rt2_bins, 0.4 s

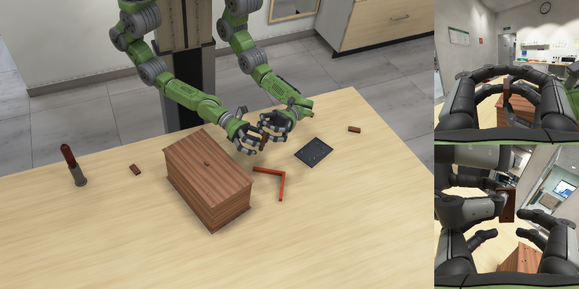R 596 68 1019, 89 45 -10, 44 -78 44, 31, tips 18 -23 131, 18 23 131, -18 23 131, -18 -23 131. L 581 83 1081, 48 -84 26, -87 -50 0, 0, tips 18 7 130, 18 -4 130, -18 -11 130, -18 10 130. Base. Camera 1302 -356 1988, -61 22 -76, 34 94 0

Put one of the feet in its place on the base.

0 128 128 128 128 128 128 193 128 128 128 128 128 128 128 128 128 128 128 128 128 128 128 128 128 128 255 128 128 128 128 128 128 128 128 128 128 128 128 128 128 128
